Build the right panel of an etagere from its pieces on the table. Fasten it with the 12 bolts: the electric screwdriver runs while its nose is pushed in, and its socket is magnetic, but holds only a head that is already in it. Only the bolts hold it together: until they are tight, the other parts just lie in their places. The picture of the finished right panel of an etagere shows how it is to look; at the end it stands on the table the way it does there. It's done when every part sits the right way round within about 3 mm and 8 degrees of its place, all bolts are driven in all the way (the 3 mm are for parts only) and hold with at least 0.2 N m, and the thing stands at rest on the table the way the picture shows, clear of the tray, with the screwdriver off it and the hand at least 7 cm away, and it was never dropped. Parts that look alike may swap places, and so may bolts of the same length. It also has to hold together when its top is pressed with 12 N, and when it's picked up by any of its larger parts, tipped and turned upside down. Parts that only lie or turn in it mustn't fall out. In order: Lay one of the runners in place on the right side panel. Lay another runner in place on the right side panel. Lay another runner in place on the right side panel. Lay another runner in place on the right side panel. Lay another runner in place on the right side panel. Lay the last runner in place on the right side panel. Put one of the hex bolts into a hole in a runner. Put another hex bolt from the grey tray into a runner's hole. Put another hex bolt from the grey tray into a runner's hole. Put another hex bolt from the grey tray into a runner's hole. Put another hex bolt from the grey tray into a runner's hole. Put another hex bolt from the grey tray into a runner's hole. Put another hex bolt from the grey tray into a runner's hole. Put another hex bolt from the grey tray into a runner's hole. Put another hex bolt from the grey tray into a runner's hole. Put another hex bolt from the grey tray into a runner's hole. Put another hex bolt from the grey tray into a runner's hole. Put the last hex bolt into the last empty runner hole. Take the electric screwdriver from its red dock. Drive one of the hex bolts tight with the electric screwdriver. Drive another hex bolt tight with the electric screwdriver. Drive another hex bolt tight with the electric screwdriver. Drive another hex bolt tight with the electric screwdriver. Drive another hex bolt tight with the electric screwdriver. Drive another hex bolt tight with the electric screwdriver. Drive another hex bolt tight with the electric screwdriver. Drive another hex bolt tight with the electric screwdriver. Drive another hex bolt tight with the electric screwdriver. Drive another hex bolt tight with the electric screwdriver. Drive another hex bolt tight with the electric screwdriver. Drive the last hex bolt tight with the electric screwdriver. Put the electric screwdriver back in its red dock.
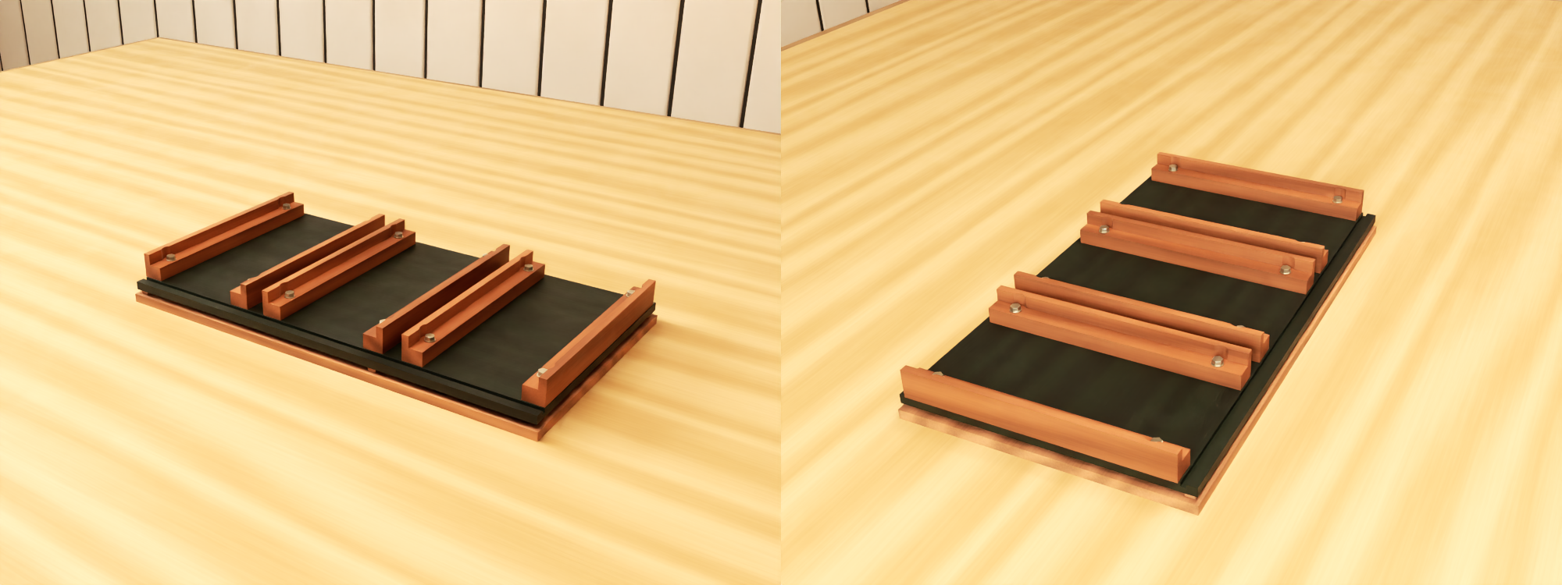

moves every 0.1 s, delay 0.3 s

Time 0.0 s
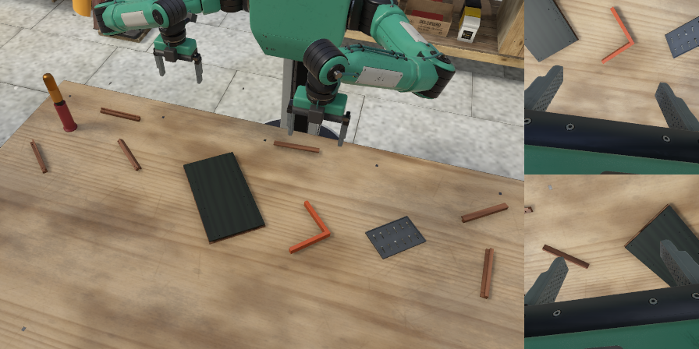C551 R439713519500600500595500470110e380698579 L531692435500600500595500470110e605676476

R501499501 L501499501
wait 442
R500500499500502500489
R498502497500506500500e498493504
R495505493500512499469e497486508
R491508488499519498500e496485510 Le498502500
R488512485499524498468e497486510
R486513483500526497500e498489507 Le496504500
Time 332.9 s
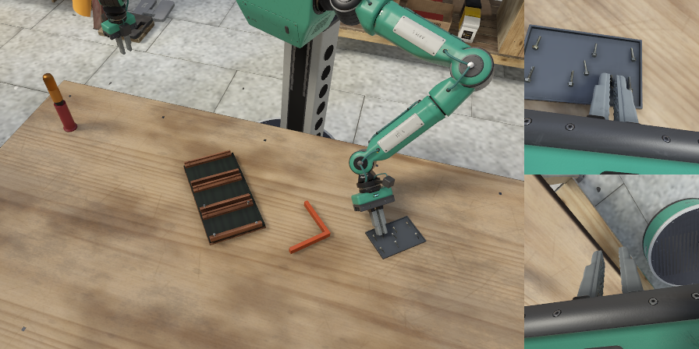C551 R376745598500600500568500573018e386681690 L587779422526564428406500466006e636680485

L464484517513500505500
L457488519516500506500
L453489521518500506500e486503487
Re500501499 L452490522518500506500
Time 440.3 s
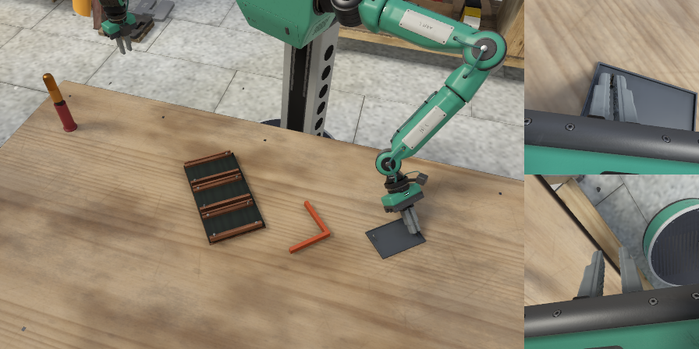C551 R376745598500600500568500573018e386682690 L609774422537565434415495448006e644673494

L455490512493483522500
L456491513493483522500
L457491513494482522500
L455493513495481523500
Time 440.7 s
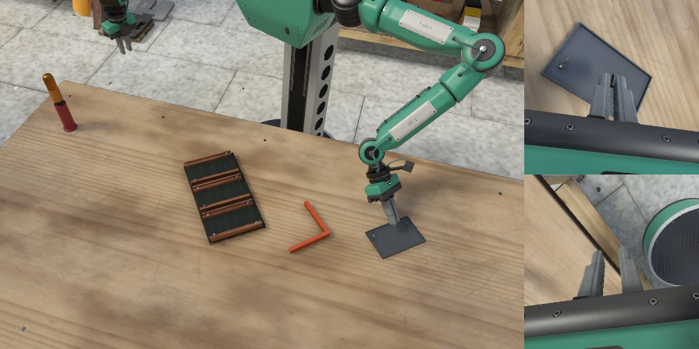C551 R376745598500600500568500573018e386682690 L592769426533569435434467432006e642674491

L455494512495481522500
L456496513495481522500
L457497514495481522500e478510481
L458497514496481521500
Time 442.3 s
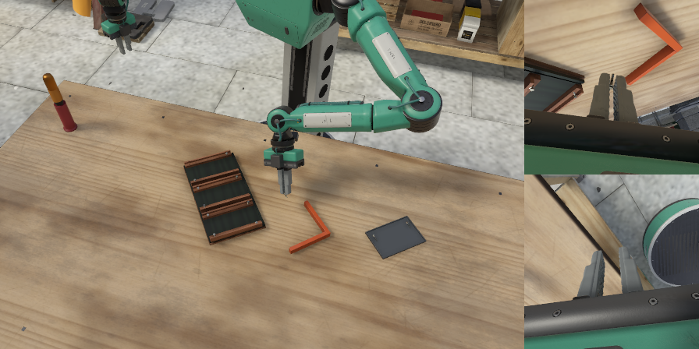C551 R376745598500600500568500573018e386682690 L515763448506582442584465459006e601698466

L463503510501482518500
L471507508501487513500
L482510506501492508500
L492510503501496504500
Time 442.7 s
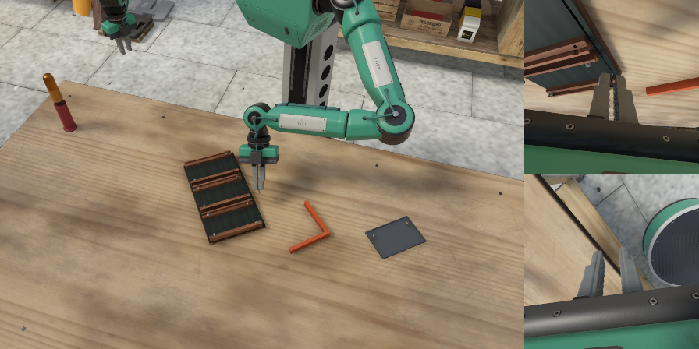C551 R376745598500600500568500573018e386682690 L497764453501583444598489485006e586708464

L499507501500499502500
L501503501
hold
hold
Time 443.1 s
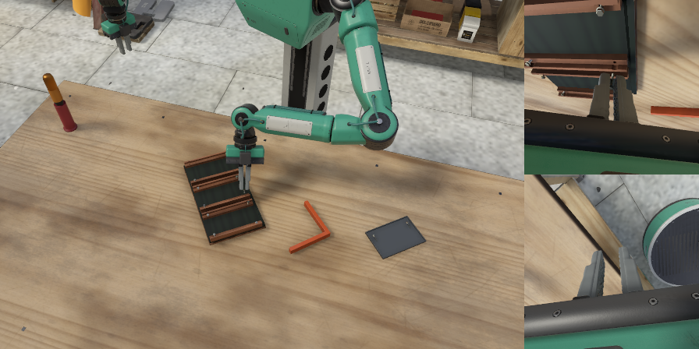C551 R376745598500600500568500573018e386682690 L486768456497584446600506503006e579714466

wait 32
L501500500
L501502500
L502504501
L501505501
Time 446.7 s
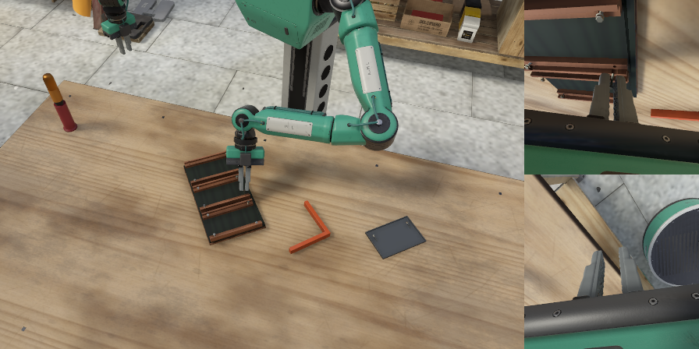C551 R376745598500600500568500573018e386682690 L486769456496584446600507503006e579714466

L501504501
L501503500
hold
L501501500
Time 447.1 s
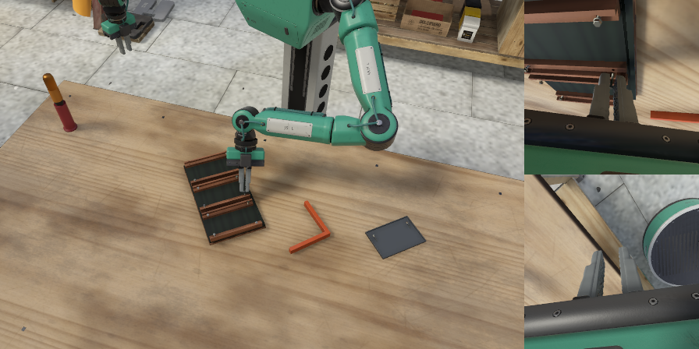C551 R376745598500600500568500573018e386682690 L486771456496584445600507503006e579715466

L501501500
L501502501
L501499500
hold
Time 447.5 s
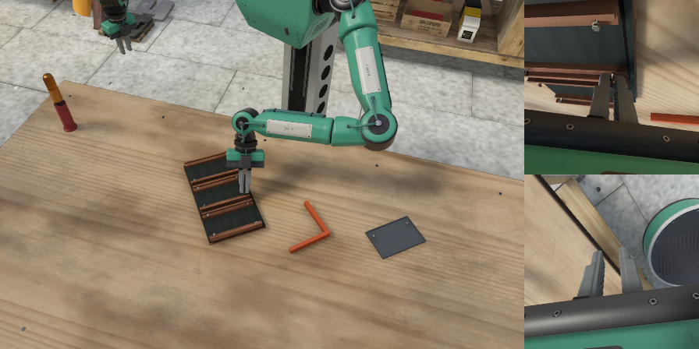C551 R376745598500600500568500573018e386682690 L486772456496584445600507503006e579716466

L501499500
hold
hold
hold
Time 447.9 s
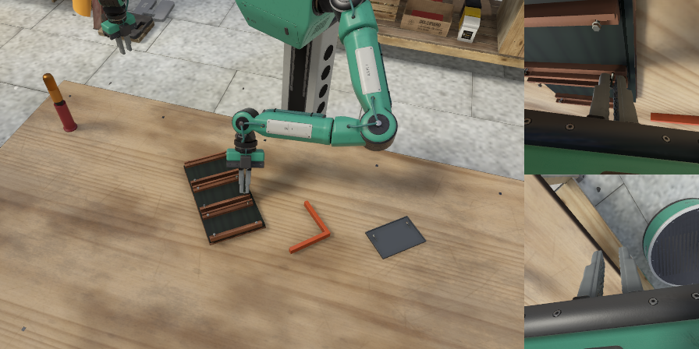C551 R376745598500600500568500573018e386682690 L486772456496584445600507503006e579716466

hold
hold
hold
hold
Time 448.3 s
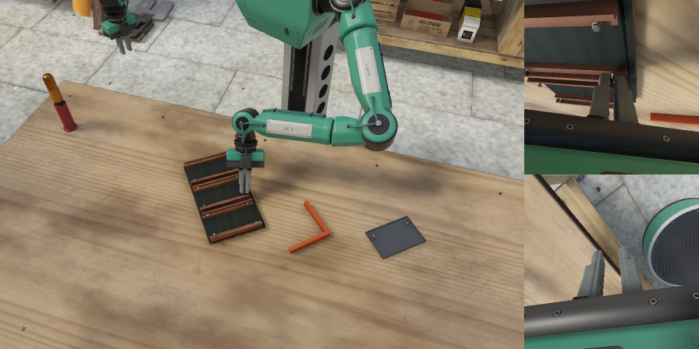C551 R376745598500600500568500573018e386682690 L486772456496584446600507503006e579716466

hold
hold
hold
hold
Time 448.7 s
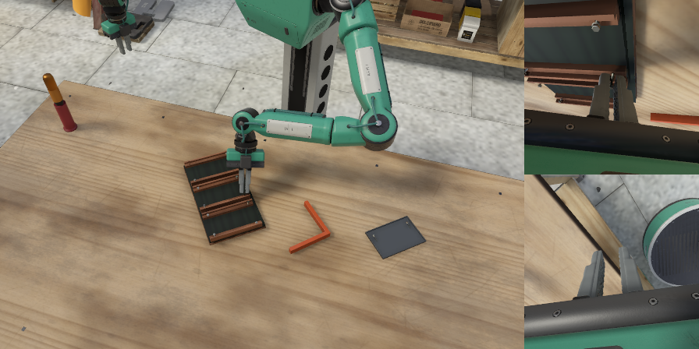C551 R376745598500600500568500573018e386682690 L486772456496584446600507503006e579716466

hold
hold
hold
hold
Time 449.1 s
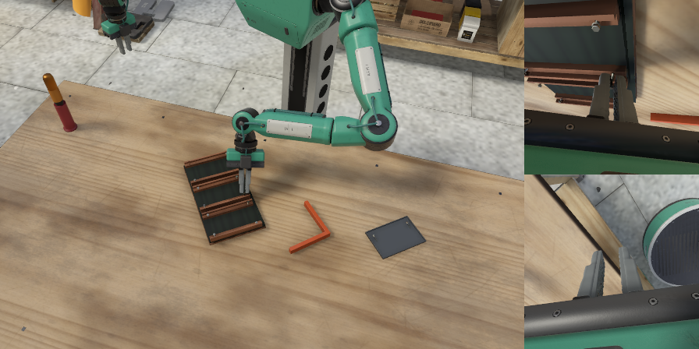C551 R376745598500600500568500573018e386682690 L486772456496584446600507503006e579716466

hold
hold
hold
hold
hold
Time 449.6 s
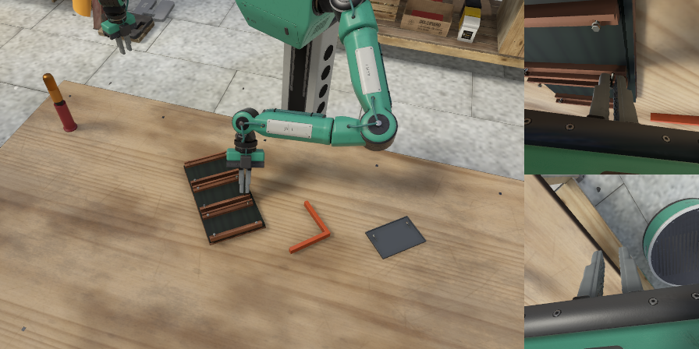C551 R376745598500600500568500573018e386682690 L486772456496584446600507503006e579716466

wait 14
L501498500
hold
L501498501
L501498501
L500499501
L500501501
L501502501
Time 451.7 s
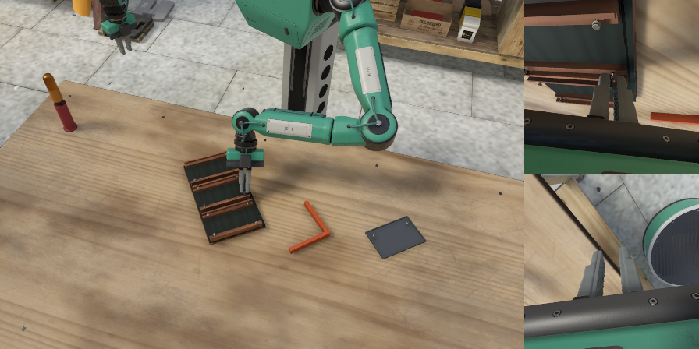C551 R376745598500600500568500573018e386682690 L486772456496584446600507503006e579716466

L501502500
L501502500
L501502501
L501502500
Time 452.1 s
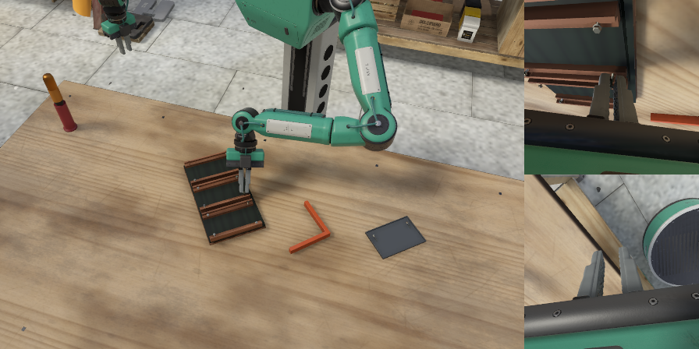C551 R376745598500600500568500573018e386682690 L486772456496584446600507503006e579716466

L501502500
L501501500
hold
hold
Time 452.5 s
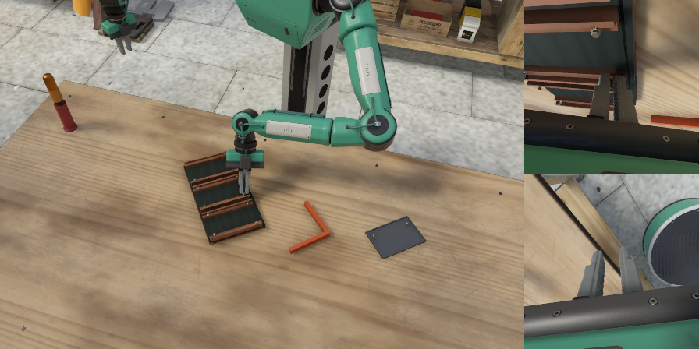C551 R376745598500600500568500573018e386682690 L486773456496584446600507503006e579716467

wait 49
L501500500500500500507
hold
hold
hold
L501498501
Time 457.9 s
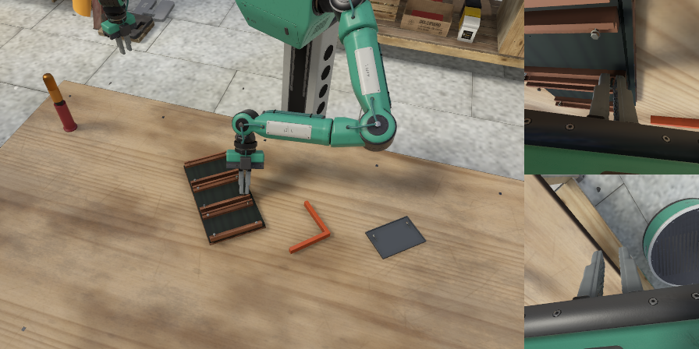C551 R376745598500600500568500573018e386682690 L486774456496584446600507503007e579717467

L501495500
L502491500
L506485499500502498500
L513480499499505495505
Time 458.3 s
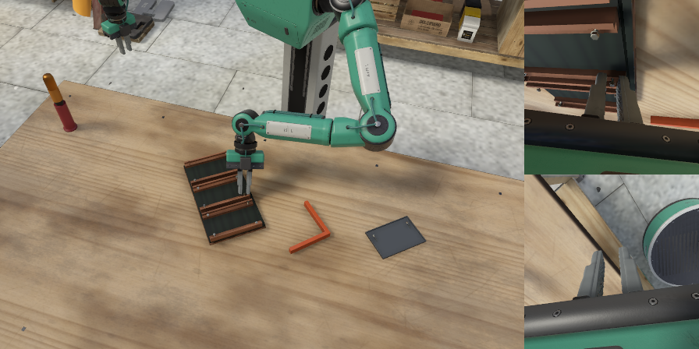C551 R376745598500600500568500573018e386682690 L486774456496584446600507503013e579717467

L524482496498511491500
L533487493498516486500
L540491492497519482500e527475497
L543494492497521480500
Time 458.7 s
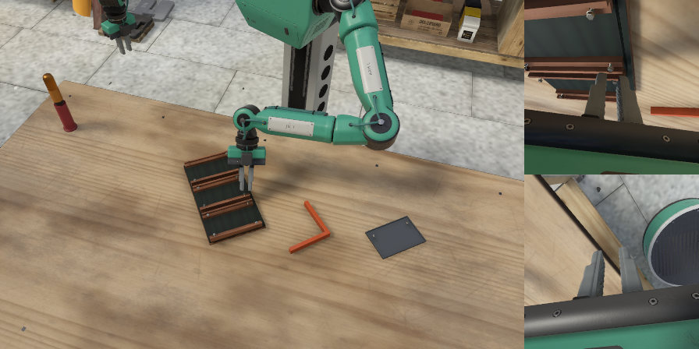C551 R376745598500600500568500573018e386682690 L488768456497584445600503499018e581714466

L543494492498521480500
L544494492499520479505
L545495492499520478500
L545497492499520478497
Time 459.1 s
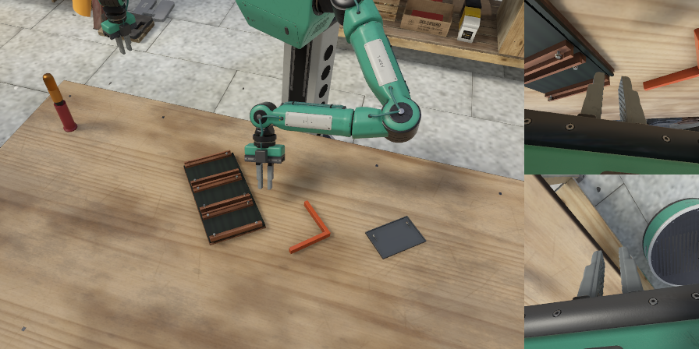C551 R376745598500600500568500573018e386681690 L504764452502581442594478472018e593704465

L543498491500520479500
L543499491500520479500
L542499492500520478500
L542499492501520478500
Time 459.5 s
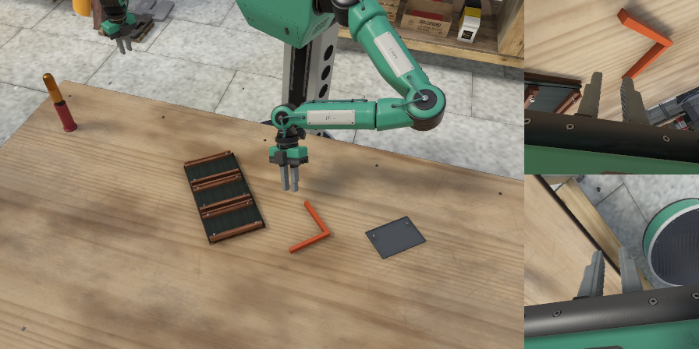C551 R376745598500600500568500573018e386682690 L523762449509579439569451447020e607695468

L543500493501519478500
L545500493501518477500
L546500494502518477500
L546500494503518477500
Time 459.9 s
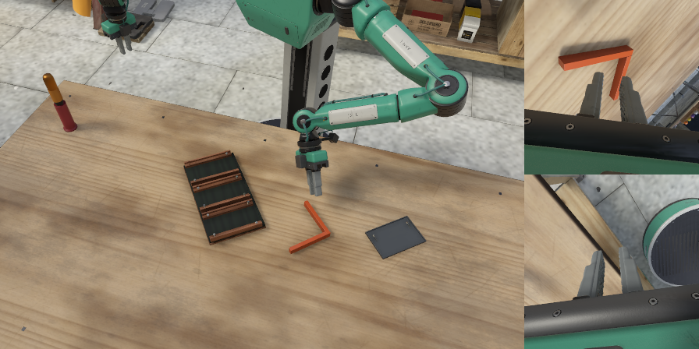C551 R376745598500600500568500573018e386682690 L541762445515575436531435431020e620688473

L545501492503518477500
L545502490503518477500
L544503490504518477500
L543505490504517476500
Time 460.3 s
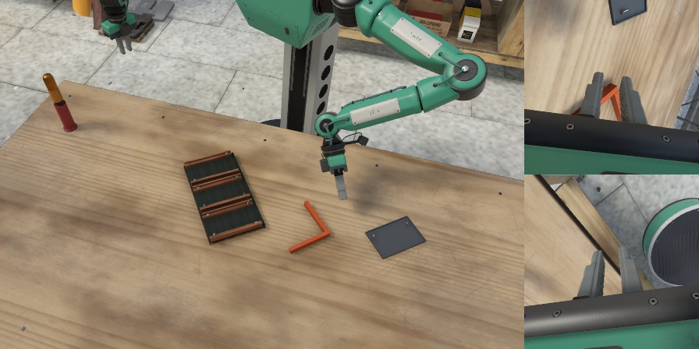C551 R376745598500600500568500573018e386682690 L559762442521571433493433426020e632681482

L543507491505516476500
L543507492505516476500
L544506493505516476500e512492515
L544506493505516476500
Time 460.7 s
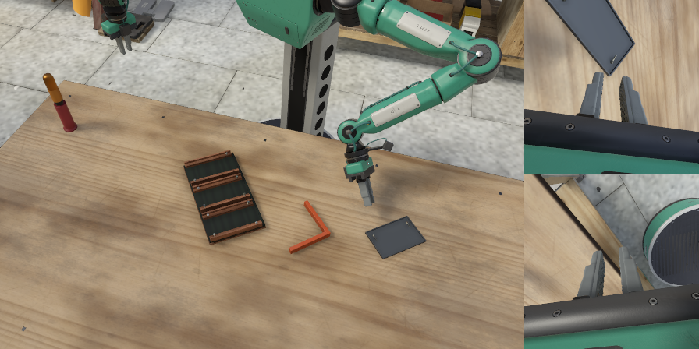C551 R376745598500600500568500573018e386682690 L580764437527566430447450432020e641676490

L539506494505514479500
L534507494505511482500
L523509496504507487500
L512510499502504493500
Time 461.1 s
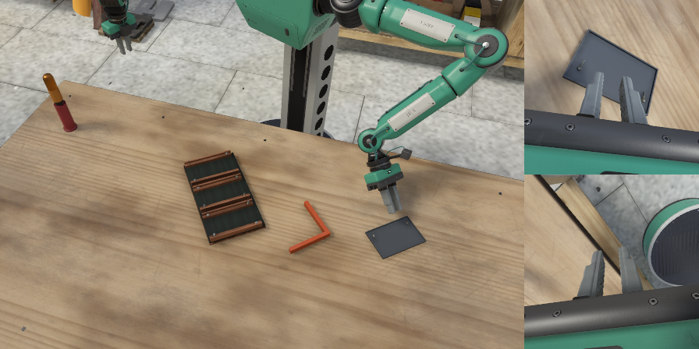C551 R376745598500600500568500573018e386683690 L597767434533561428421475443020e646672496

L504506501501502497500
hold
hold
hold
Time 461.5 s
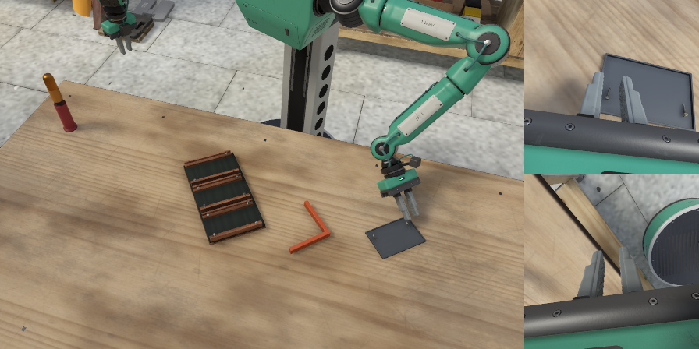C551 R376745598500600500568500573018e386683690 L609771431536558427410499456020e646670497

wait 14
L501500501499500500496
L500502501
L499505501500499500500
L498509501
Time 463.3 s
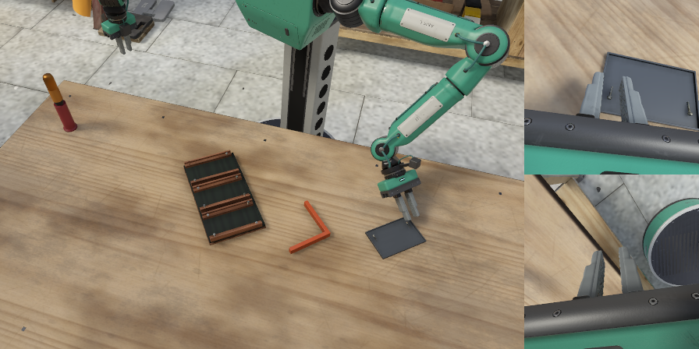C551 R376745598500600500568500573018e386683690 L609772431536558427410501456020e646671496

L498512501500498500500
L498511501
L499507501500499500496
L500503501
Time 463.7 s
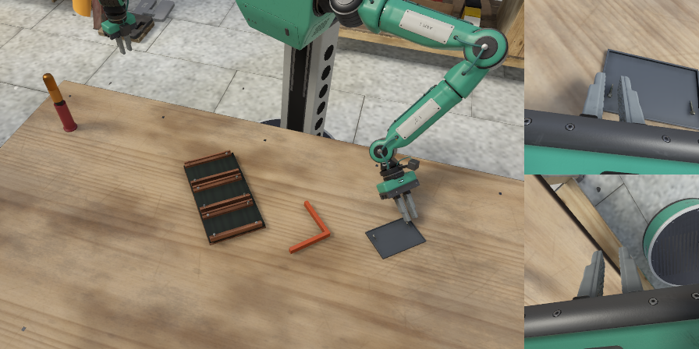C551 R376745598500600500568500573018e386683690 L609773431537557427411500455016e645672495

L499500501
L498500500
hold
L499500500
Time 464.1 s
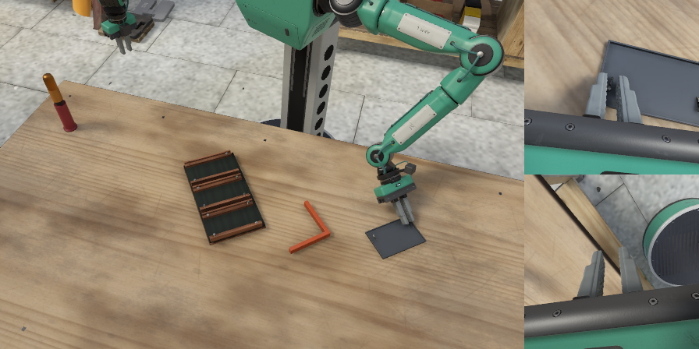C551 R376745598500600500568500573018e386683690 L608778431538557427411501454012e643675492

L500501500500500500503
L500502500
L500503501500500501496
L500504501
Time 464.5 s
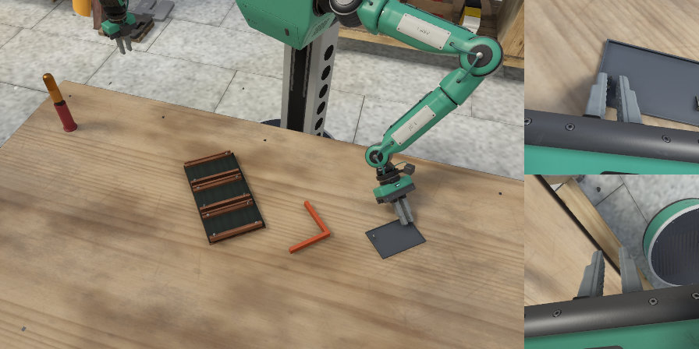C551 R376745598500600500568500573018e386683690 L608778431538557428411501454012e643675492

L500503501500501501496
L500503500500500500497
L501501500
L501501500501500500497
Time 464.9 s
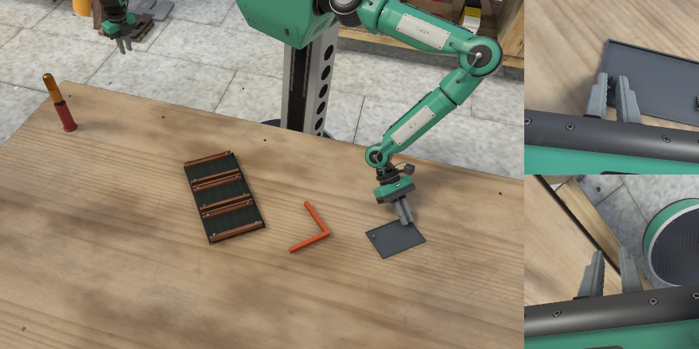C551 R376745598500600500568500573018e386683690 L608779431538557427411500453011e643676492

hold
hold
hold
hold
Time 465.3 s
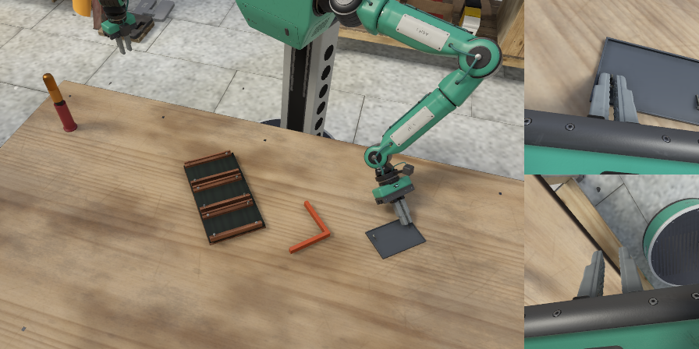C551 R376745598500600500568500573018e386683690 L608779431538557427411500454006e642676491

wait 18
L501498500
L500494500500500501500
L496487501499498503500
L488481503498496507500
L477480503496492513500
L466484503494488518500
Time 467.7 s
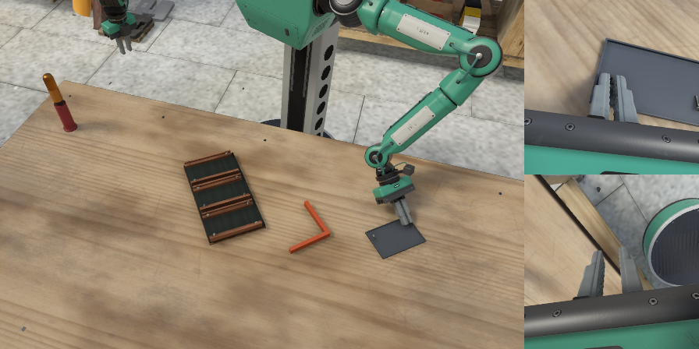C551 R376745598500600500568500573018e386683690 L607778431538557427411500454006e643675492

L459488504494485522500
L456490504494484523500
L455491506494483523500
L454492507494482524500
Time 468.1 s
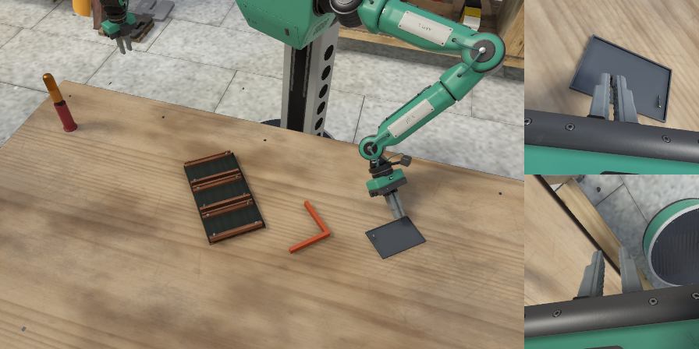C551 R376745598500600500568500573018e386683690 L598771432536560428419482444006e643675492

L453493508495482524500
L453495510496482524500
L453495512496482523500
L452495512496481523500
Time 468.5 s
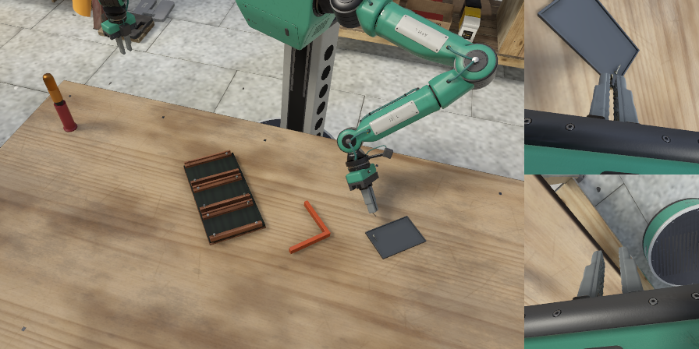C551 R376745598500600500568500573018e386683690 L578767434531566431447452430006e638680486

L451496513497481522500e470516479
L451497515497481522500
L450497517497481522500
L449498518498480522500
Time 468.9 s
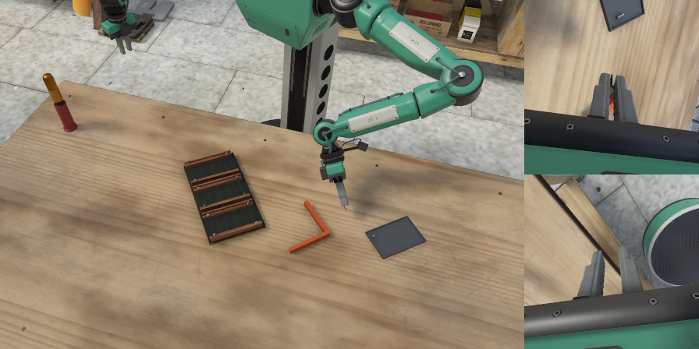C551 R376745598500600500568500573018e386683690 L557765439525572435488436424006e628687479

L449496519499480521500
L451495520500479521500e462521486
L453495522500479521500
L454495523500480520500
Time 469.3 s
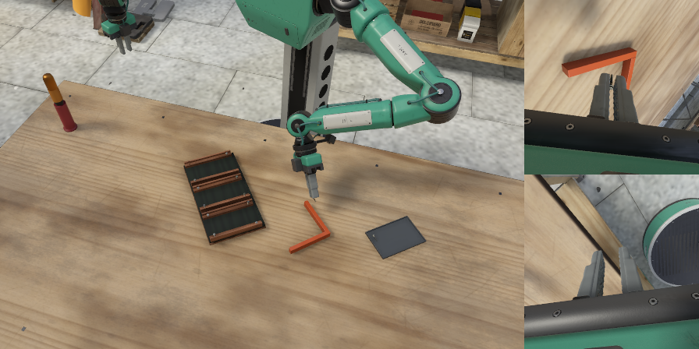C551 R376745598500600500568500573018e386682690 L538764445520576438526435428006e614696471

L455497524500480519500
L454498526501479519500e457525498
L455500529501479519500
L458501531501478519500
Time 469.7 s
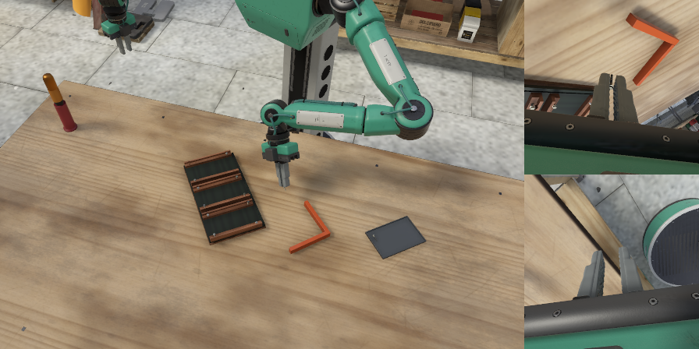C551 R376745598500600500568500573018e386683690 L514762455513582444569452446006e597706466

L461504533502478518500e460529508
L461504533502479517500
L466507528502482515500
L474510523502485512500
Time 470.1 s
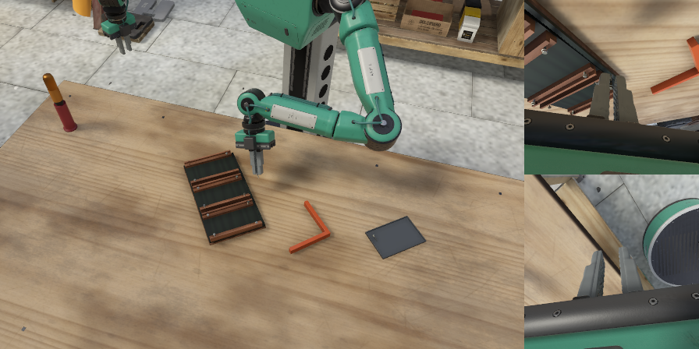C551 R376745598500600500568500573018e386682690 L494762467507585449593475472006e579718467

L485512514501490507500
L493512507501496503500
L499509501
L501504501500500501500
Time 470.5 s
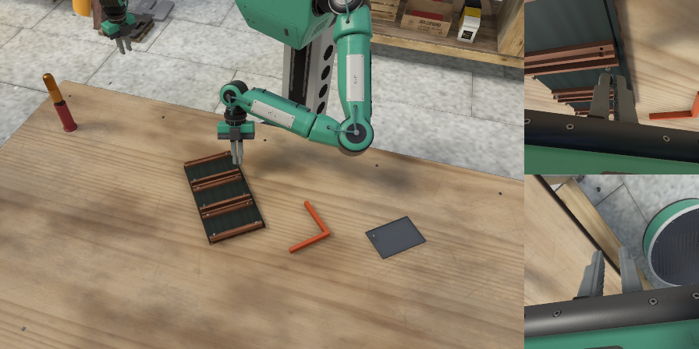C551 R376745598500600500568500573018e386683690 L480765480502588453600497499006e565729473

hold
hold
hold
hold
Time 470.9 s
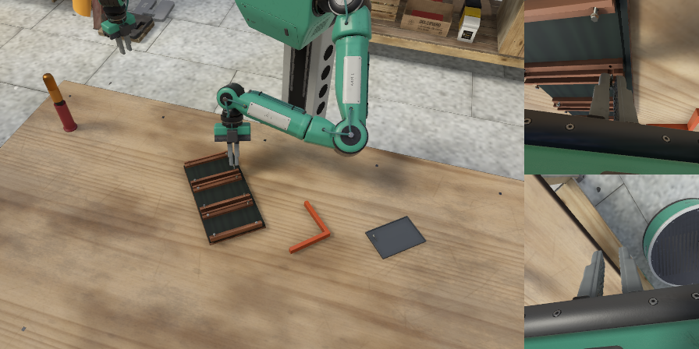C551 R376745598500600500568500573018e386683690 L478769481502588453600500503006e563732475

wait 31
L501500500
L500502500
L499504500
L500504500
L501504500
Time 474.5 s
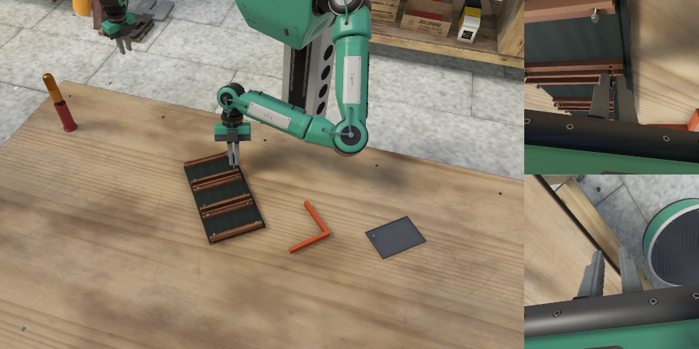C551 R376745598500600500568500573018e386683690 L477769482501588453600500503006e563732475

L501503500e499498499
L501502500
L500501499
L501502500
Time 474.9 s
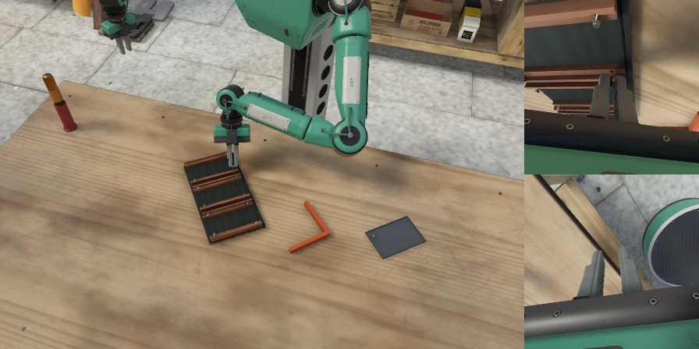C551 R376745598500600500568500573018e386683690 L477771482501588453600500503006e563733475

L501502501
L501499501
hold
hold
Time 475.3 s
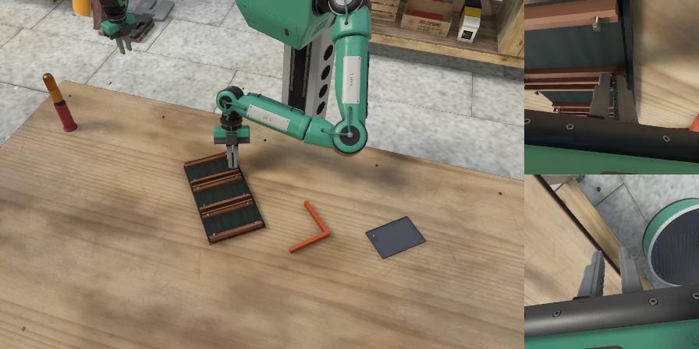C551 R376745598500600500568500573018e386682690 L477772481501588453600500503006e563732475

hold
hold
hold
hold
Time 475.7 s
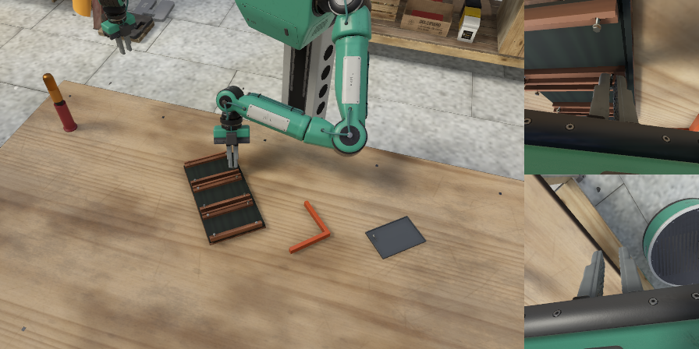C551 R376745598500600500568500573018e386683690 L477772481501588453600500503006e563732475

hold
hold
hold
hold
